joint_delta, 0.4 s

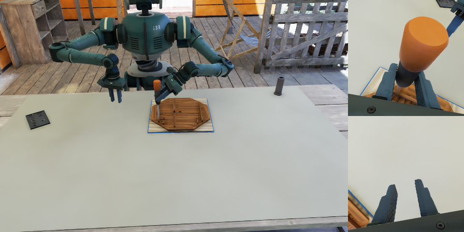R joints 86 45 -90 115 -94 89 -90, 404 -158 106, 0 -1 -100, -34 -94 1, 30. L joints 48 42 -47 107 -91 60 -30, 478 60 153, 19 -78 -59, -97 -24 0, 29. Torso joints 324. Base. Camera 1610 95 793, -83 3 -55, 5 100 -1

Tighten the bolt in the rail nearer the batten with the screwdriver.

R500499500498501500499500 L539449494374624621292471 B500500500
